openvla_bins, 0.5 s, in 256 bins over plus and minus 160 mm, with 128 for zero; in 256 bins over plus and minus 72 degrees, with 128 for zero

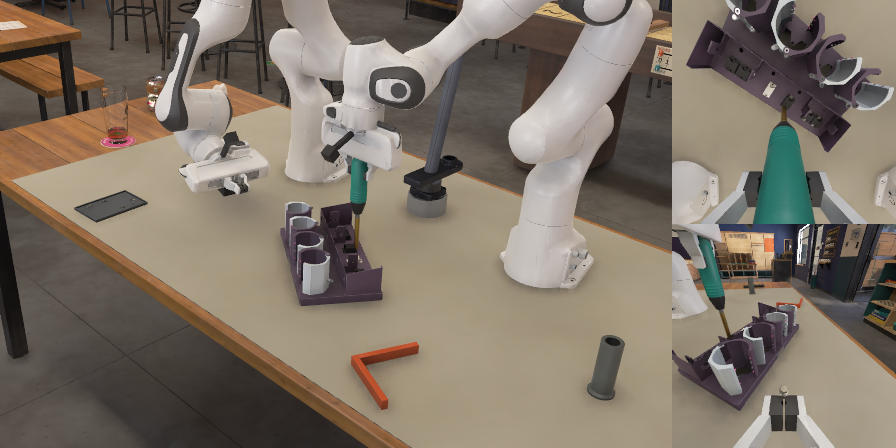R -216 -83 1809, 57 58 -59, -81 24 -54, 2. L 51 -112 1686, -3 89 46, -72 -35 61, 36. Camera 888, 4 -89 -46

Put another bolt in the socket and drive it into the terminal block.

128 128 128 128 128 128 1 127 129 129 128 128 128 84
